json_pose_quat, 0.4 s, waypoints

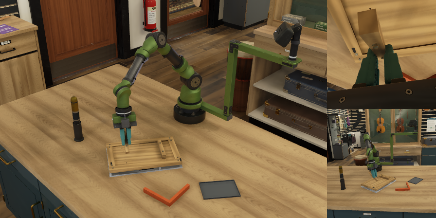R 489 73 112, 11 17 -98, -85 53 0, 15. Camera 1329 1145 1051, -61 -61 -50, -71 70 0
{"arm": {"position": [0.489, 0.073, 0.112], "rotation": [0.090, -0.483, 0.870, 0.050], "gripper": 0.015}}

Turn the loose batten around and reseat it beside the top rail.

{"arm": {"position": [0.508, 0.061, 0.105], "rotation": [0.218, -0.464, 0.851, 0.119], "gripper": 0.000}}
